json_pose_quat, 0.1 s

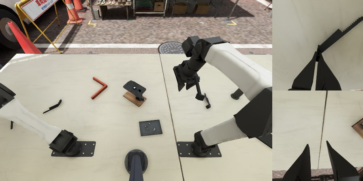R 303 -236 162, 25 7 -97, -24 97 1, 40. L 237 672 60, 9 14 -99, -86 50 -1, 7. Camera -85 0 639, 62 0 -78, 0 -100 0
{"right": {"position": [0.303, -0.236, 0.162], "rotation": [0.127, -0.120, 0.984, 0.018], "gripper": 0.040}, "left": {"position": [0.237, 0.672, 0.060], "rotation": [0.073, -0.496, 0.864, 0.036], "gripper": 0.007}}

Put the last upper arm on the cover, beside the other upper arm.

{"right": {"rotation": [0.127, -0.121, 0.984, 0.019]}, "left": {"position": [0.269, 0.647, 0.075], "rotation": [0.077, -0.496, 0.864, 0.032], "gripper": 0.000}}
